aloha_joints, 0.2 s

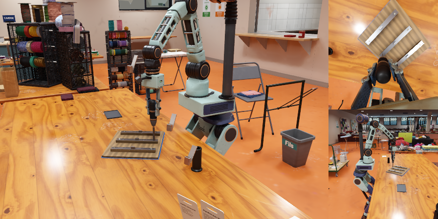R joints -17 11 10 120 -3 48 -1, 378 171 178, 0 0 -100, 50 -87 0, 35. Torso joints 305. Base. Camera 881 1400 620, -39 -86 -31, -91 42 -2
[-0.301, 0.200, 0.173, 2.103, -0.051, 0.843, -0.017, 0.25, 0.305, 0.000, 0.000, 0.000]

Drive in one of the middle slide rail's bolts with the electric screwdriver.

[-0.298, 0.208, 0.174, 2.109, -0.046, 0.831, -0.022, 0.18, 0.304, 0.000, 0.000, 0.000]
